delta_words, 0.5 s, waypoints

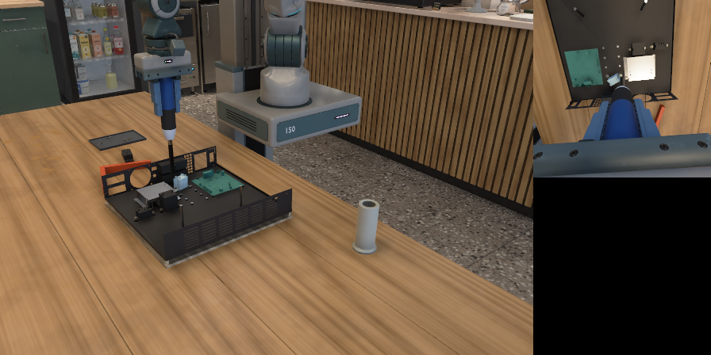R -218 321 1017, -1 100 -1, -80 -1 -60, 32. Base. Camera 1304, 0 43 90, 100 0 0

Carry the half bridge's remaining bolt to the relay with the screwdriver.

R left 29 up 46 away 39 cw 19 close 32 B500500500
